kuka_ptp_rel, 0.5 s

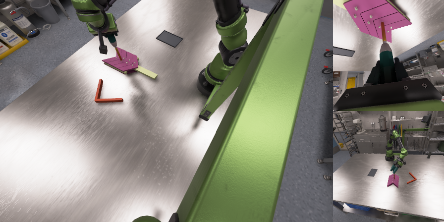R joints -35 30 -7 91 -66 67 83, 503 126 935, 48 -49 -73, 71 71 0, 35. Camera 11 450 1282, 21 -34 -92, -85 -52 0

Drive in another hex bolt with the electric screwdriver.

PTP_REL {A1 0.03, A2 0.17, A3 -0.01, A4 -0.02, A5 0.00, A6 -0.17, A7 0.16}
GRIP(1.5)
